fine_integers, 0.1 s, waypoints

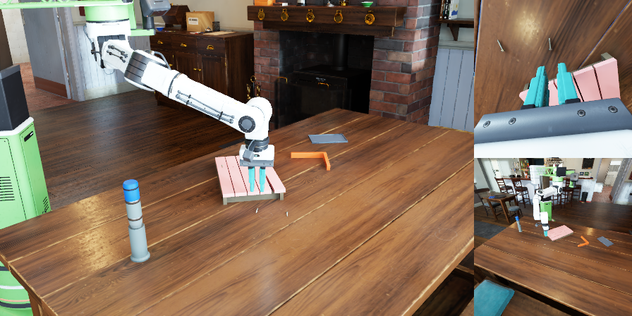R 778 -419 69, 0 2 -100, -98 20 1, 18. Base. Camera 640 -1607 625, 6 93 -36, 100 -8 -3
77790,-41911,6862,-19800,24230,298,1808,0,0,0

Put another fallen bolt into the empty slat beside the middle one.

77949,-42632,4564,-18901,25050,71,1808,11,3,0
